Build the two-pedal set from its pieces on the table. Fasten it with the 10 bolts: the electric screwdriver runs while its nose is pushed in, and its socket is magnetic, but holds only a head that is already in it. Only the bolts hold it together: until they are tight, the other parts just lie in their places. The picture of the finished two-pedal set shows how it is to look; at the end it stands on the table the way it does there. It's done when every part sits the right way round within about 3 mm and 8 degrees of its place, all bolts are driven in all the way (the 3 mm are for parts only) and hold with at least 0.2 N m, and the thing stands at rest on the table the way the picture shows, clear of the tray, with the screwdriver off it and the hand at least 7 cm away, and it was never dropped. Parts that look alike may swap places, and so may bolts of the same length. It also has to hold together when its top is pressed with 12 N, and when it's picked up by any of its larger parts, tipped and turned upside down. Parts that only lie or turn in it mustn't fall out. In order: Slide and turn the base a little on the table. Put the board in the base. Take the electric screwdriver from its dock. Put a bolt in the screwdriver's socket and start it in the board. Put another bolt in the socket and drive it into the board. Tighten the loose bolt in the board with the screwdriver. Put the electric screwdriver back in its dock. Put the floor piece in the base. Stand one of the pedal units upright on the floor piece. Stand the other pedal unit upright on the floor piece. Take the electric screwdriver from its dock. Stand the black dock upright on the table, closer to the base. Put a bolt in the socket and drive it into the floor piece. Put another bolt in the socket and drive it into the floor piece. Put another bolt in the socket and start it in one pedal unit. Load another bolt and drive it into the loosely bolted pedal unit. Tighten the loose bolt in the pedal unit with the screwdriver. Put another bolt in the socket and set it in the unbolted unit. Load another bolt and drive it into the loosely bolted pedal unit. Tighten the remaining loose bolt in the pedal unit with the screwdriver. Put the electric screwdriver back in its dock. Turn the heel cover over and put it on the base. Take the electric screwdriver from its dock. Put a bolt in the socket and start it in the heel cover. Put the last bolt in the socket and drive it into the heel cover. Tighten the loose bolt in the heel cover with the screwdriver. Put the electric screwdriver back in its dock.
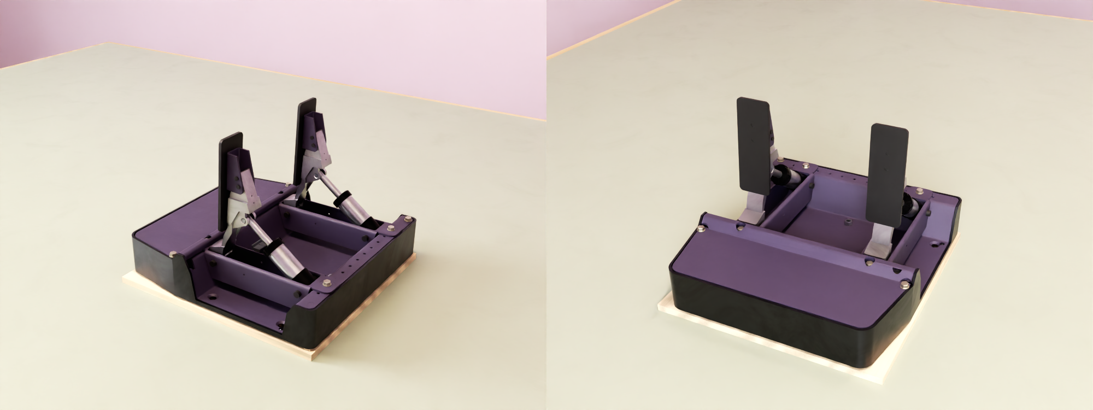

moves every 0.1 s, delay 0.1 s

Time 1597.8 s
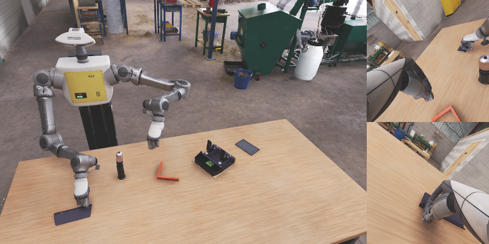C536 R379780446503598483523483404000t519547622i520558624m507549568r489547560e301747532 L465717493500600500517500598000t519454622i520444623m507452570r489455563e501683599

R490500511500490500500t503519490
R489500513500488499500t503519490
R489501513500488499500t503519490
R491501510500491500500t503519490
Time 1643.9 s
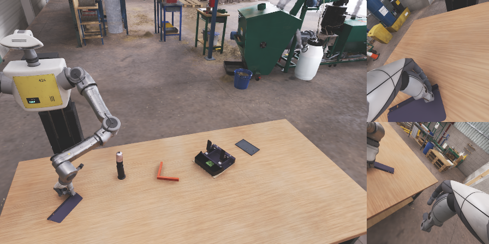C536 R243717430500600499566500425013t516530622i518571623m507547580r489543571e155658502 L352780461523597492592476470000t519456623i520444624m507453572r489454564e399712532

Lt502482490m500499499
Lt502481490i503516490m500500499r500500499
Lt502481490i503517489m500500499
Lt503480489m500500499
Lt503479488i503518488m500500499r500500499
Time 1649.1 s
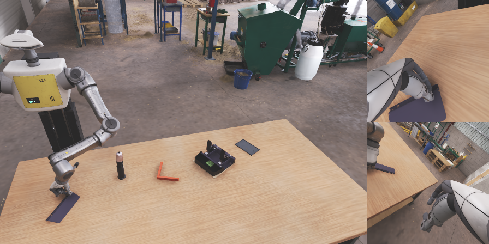C536 R243717430500600499566500425013t516530622i518571623m507547580r489543571e155658502 L346779460524597496596475484000t519455623i520444624m507452568r489453560e398714532

L479500494499482500500t504478486
L480499493499483500500t504477486
L480499492499483500500t504477486
L481499490499482500500t504477486
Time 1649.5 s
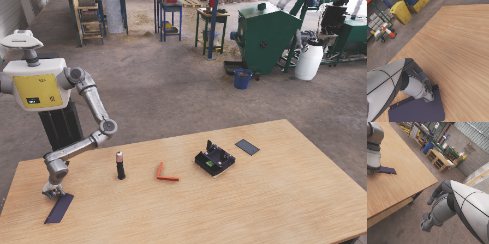C536 R243717430500600499566500425013t516530622i518571623m507547580r489543571e155658502 L338779458525597502596475509000t519455623i520444624m507452568r489453560e393718531

L481499489499482500500t504477486
L482498488499483500500t504477486
L483498487499483500500t504477486
L484499485499482500500t504477486
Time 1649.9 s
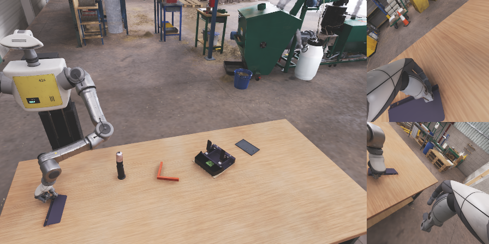C536 R243717430500600499566500425013t516530622i518571623m507547580r489543571e155658502 L329779453524597508591475533000t519455623i520444624m507452568r489453560e387721529

L486499484500482500500t504477486
L487499483499483500500t504477486
L488499482499483500500t504477486i503517490
L489499482499482500500t504477486
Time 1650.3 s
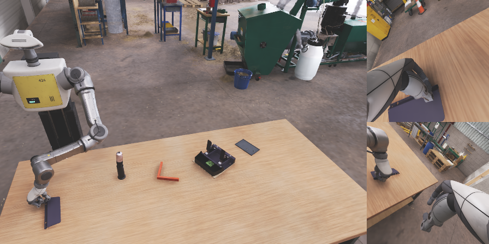C536 R243717430500600499566500425013t516530622i518571623m507547580r489543571e155658502 L322779446521597515579475555000t519455623i520444624m507452568r489453560e379723526

L490499481499482500500t504477486
L492499481499484499500t504477486
L494499483499485499500t504477486
L496498487499488500500t504477486
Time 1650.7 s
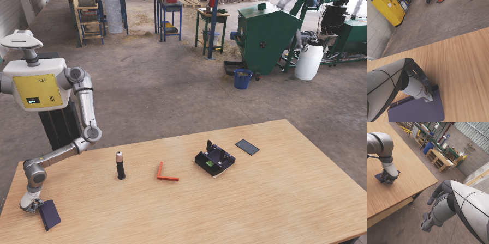C536 R243717430500600499566500425013t516530622i518571623m507547580r489543571e155658502 L318779438516597519563475573000t519455623i520444624m507452568r489453560e371723522

L497498492499492500500t504477486
L499498496t504477486
Lt504477486
Lt504477486
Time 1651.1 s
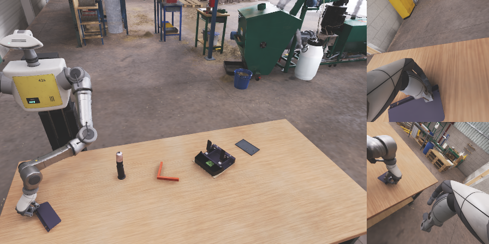C536 R243717430500600499566500425013t516530622i518571623m507547580r489543571e155658502 L316779434514597521553475581000t519455623i520444624m507452568r489453560e366723521

Lt504477486
Lt504477486
Lt504477486
Lt504477486
Lt504478487i503516491
Lt502489494i501508496
Lt500501500i501500500
Li500499500
Lt500501500
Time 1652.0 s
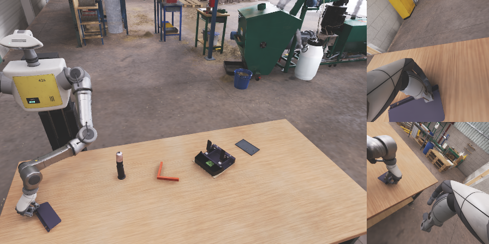C536 R243717430500600499566500425013t516530622i518571623m507547580r489543571e155658502 L316779434514597521553475581000t519455623i520444624m507452568r489453560e366723521

Lt499503500i499497500m500501504r500501504
Lt499505500i499494500m500501506r500503507
Lt499508500i499491500m500501504r500503507
Lt499510499i499490499m499500507r500501506
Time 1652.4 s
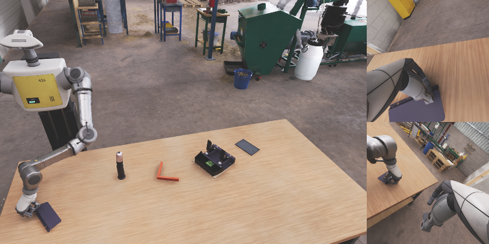C536 R243717430500600499566500425013t516530622i518571623m507547580r489543571e155658502 L316779434514597521553475581000t518461623i519438624m507453573r489456566e366723521

Lt499508499i499491499r500500504
Li499495500m500500506r500500503
hold
Lt500501500
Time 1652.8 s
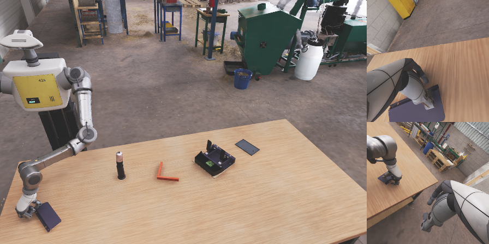C536 R243717430500600499566500425013t516530622i518571623m507547580r489543571e155658502 L316779434514597521553475581011t517469622i518429624m507453579r489457571e366723521

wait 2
L501498501
L501495502
L501489502
L501483502
L501476502
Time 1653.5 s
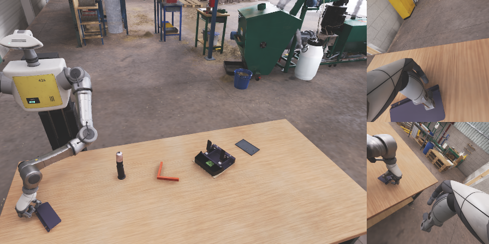C536 R243717430500600499566500425013t516530622i518571623m507547580r489543571e155658502 L316777434514597520553475581012t516469622i518429624m507453580r489457571e367722521

L501471502
L502473501
L501480500
L500488501
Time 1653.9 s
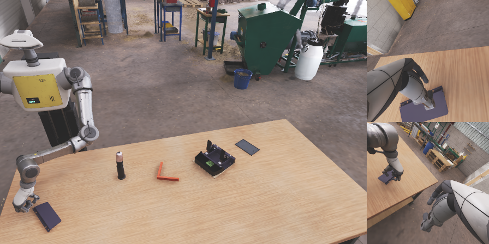C536 R243717430500600499566500425013t516530622i518571623m507547580r489543571e155658502 L316767434514597520553475581012t516469622i518429624m507453580r489457571e370719519

hold
hold
hold
L501499501
hold
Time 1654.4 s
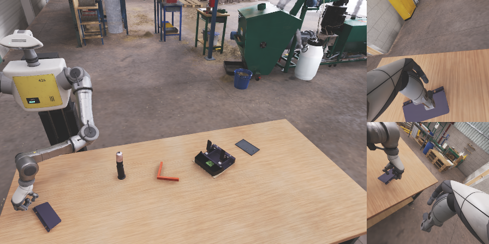C536 R243717430500600499566500425013t516530622i518571623m507547580r489543571e155658502 L316764434514597521553475581012t516469622i518429624m507453580r489457571e370718518

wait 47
L503500499
L506502495499502500500t500499500i500501500
L512504490499505501500t501496500i501505500
L517507485499507501500t501495500
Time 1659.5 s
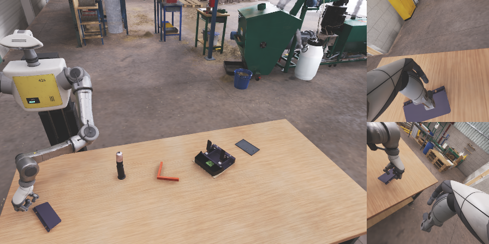C536 R243717430500600499566500425013t516530622i518571623m507547580r489543571e155658502 L317765433514597520554475580012t516469622i518429624m507453580r489457571e370718518

L521511482499507501500t501495500i501505500
L521515482499507501500t501495500i501505500
L517516487499506501500t501496500i500505500
L512516492499504500500t500497499i500504498
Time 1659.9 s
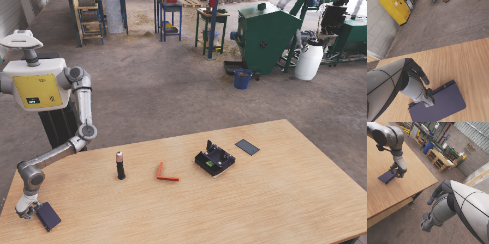C536 R243717430500600499566500425013t516530622i518571623m507547580r489543571e155658502 L325770425515597518562476574003t517463622i519436624m507453580r489457571e368714515

L507513497499502500500t501491497i501509495m500500497r500500498
L504510500499501500500t501487495i502513493m500500496r500500497
Lt501490497i502509496r500500497
L501501502t499504502i499495503m499500503r500500502
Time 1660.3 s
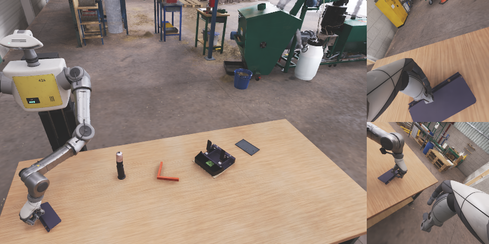C536 R243717430500600499566500425013t516530622i518571623m507547580r489543571e155658502 L328776422515597517566477572000t519456620i520444620m507453577r489457569e366713514

Lm499500502
Lm500500502
Lm500500501
hold
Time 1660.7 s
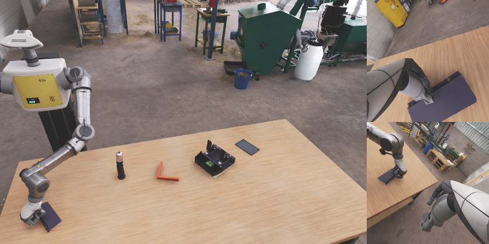C536 R243717430500600499566500425013t516530622i518571623m507547580r489543571e155658502 L328777422515597517566477572000t518460622i519439623m507453580r489457571e366714514

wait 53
L500499501
L500500501
L500502501
L501504501
L501505501
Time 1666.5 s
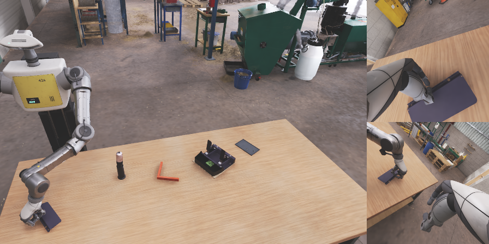C536 R243717430500600499566500425013t516530622i518571623m507547580r489543571e155658502 L328777422515597517566477572000t518460622i519439623m507453580r489457571e366714514

L500504501
L500502501
hold
L501499502
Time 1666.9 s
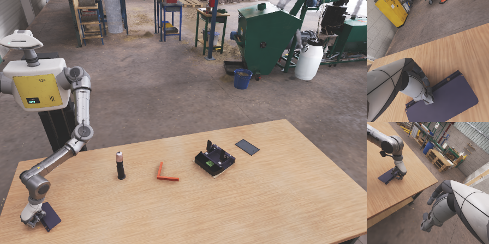C536 R243717430500600499566500425013t516530622i518571623m507547580r489543571e155658502 L328779422515597517566477572000t518460622i519439623m507453580r489457571e364714514

hold
hold
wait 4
L500501502
hold
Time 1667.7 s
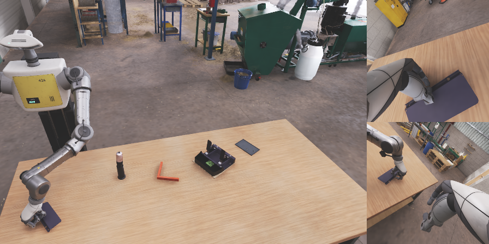C536 R243717430500600499566500425013t516530622i518571623m507547580r489543571e155658502 L328779422515597517566477572000t518460622i519439623m507453580r489457571e364714514

L501501501
L501501501
hold
L500501502t500498501i500503501
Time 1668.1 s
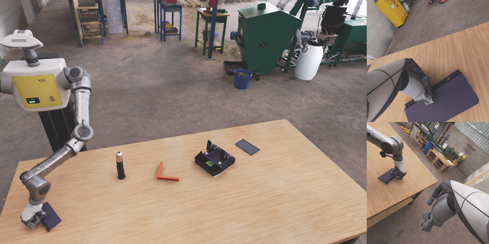C536 R243717430500600499566500425013t516530622i518571623m507547580r489543571e155658502 L328780422515597517566477572000t518459622i519439623m507453580r489457571e364714514

Lt500496501i500504501
Lt500501500i500504500
L501503502t500498499i500502499
Lt500495498i501504497m500499498r500500498
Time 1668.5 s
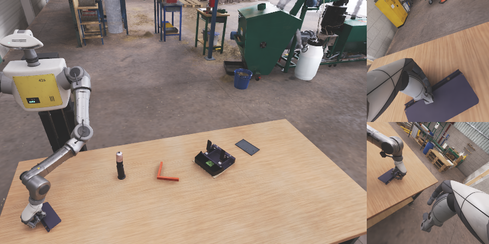C536 R243717430500600499566500425013t516530622i518571623m507547580r489543571e155658502 L328780422515597517566477572000t518459622i519442624m507454580r489457571e364714514

Li501504497m500500497r500500497
Lt501493498m500500497r500500497
L500502502499501500500t501493498i501503498m500500497r500499497
Lt501492498i501504498
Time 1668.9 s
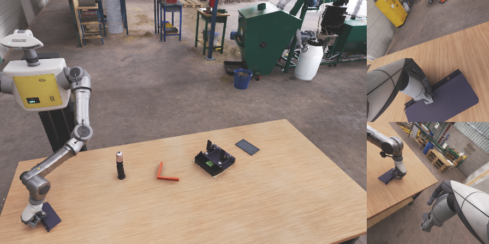C536 R243717430500600499566500425013t516530622i518571623m507547580r489543571e155658502 L328780422516597517566477572000t518458622i520445622m507453577r489456568e364714514

Lt501492498m500500498r500499498
L500503501500500500500t501491497i501505497m500500498
Lt501490497i501505497r500500499
Lt501490496i501506496r500500499
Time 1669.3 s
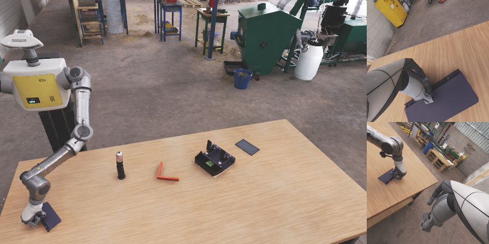C536 R243717430500600499566500425013t516530622i518571623m507547580r489543571e156658502 L328780422516597517566477572000t518458622i521446621m507453574r489455566e364714514

Lt501489496m500499499
Lt501488496i500507496r500500499
Lt501487496i501508496m500500498e487509502
Lt501487495i501508495r500499499
Lt502485494i502510494r500499499
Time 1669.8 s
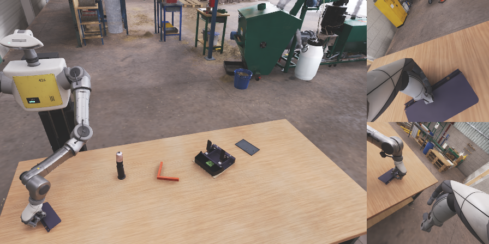C536 R243717430500600499566500425013t516530622i518571623m507547580r489543571e156658502 L328780422516597517566477572000t518458622i521446621m507452572r489455564e361716514

Lt502484494r500499498
Lt501484493i502511493m500499499
L500503502t502483493
Lt502482492i503512492m500499499
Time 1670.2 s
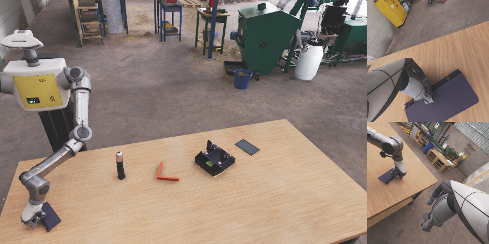C536 R243717430500600499566500425013t516530622i518571623m507547580r489543571e156658502 L328780422516597516566477572000t518458622i521446621m507452570r489454562e361716514

Lt502482492i502513492m500500499r500500499
Lt502481492
Lt502480491i503514491m500500499
Lt502479491m500500498r500499499
Lt502479491
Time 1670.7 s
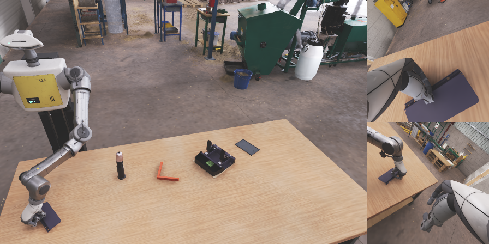C536 R243717430500600499566500425013t516530622i518571623m507547580r489543571e155658502 L328780422516597516566477572000t518458622i520446621m507452569r489454561e361716514

Lt502479491
Lt502480490i503515490
Lt502480490
Lt502480490
L500502502t502480491
L500500502t502480491
L500497503t502480490
L501493504500500500500t502479490
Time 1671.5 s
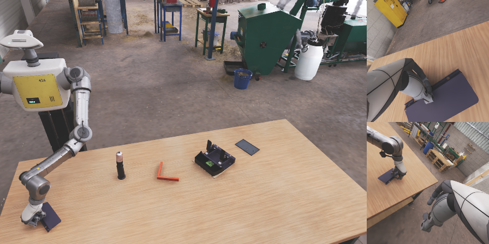C536 R243717430500600499566500425013t516530622i518571623m507547580r489543571e155658502 L328780422516597517566477572000t518457622i520446622m507452568r489453561e361716515

L501488505t501479490i503516490
L502488504501500499500t501479490
L501491503t501479490
Lt501479489i503517489
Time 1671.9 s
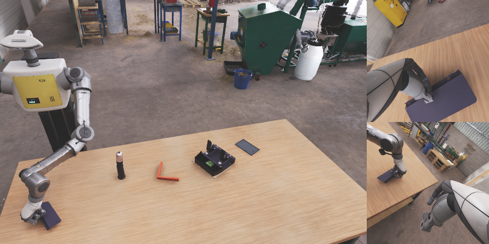C536 R243717430500600499566500425013t516530622i518571623m507547580r489543571e155658502 L329777423517597517565476572000t518457622i520446622m507452568r489453561e364717515

Lt502479489
Lt501479489
Lt501479489
Lt501479489
Lt501479489
Lt501479489
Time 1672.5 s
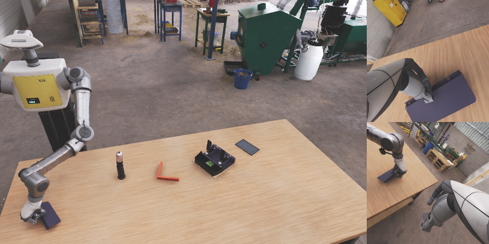C536 R243717430500600499566500425013t516530622i518571623m507547580r489543571e155658502 L329776423517597518565475571000t518456623i521445622m507452568r489453561e364716515

Lt501479489
Lt501479489
Lt501479489
Lt501479489
Lt501479489
Lt501479489
Lt501479489
Lt501479489
Lt501479489
Lt501479489
Lt501479489
Lt501479489
Lt501479489
Lt501479489
L501498502t501479489
L502497503498500502500t501479489
L503495504495500504500t500479489
L505492505492501507500t500479489
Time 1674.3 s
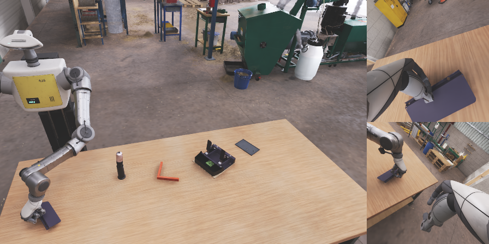C536 R243717430500600499566500425013t516530622i518571623m507547580r489543571e155658502 L329775423515598516566478572000t518456622i521445622m507452568r489453561e365717516

L506489507489501510500t500479489
L506488508487500511500t500479489
L506489508487500512500t500479489
L507490508487500512500t500479489
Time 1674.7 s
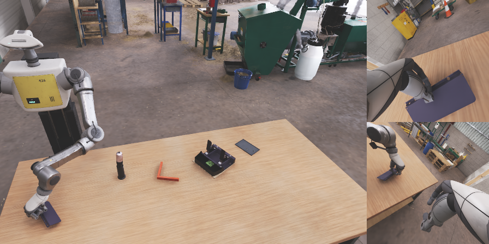C536 R243717430500600499566500425013t516530622i518571623m507547580r489543571e155658502 L331771425499600498568502573000t518456623i521446622m507452568r489453561e376726527

L507492508487500511500t500479489
L507493508487500511500t500479489
L507493509486500512500t500479489
L507493509486500512500t500479489
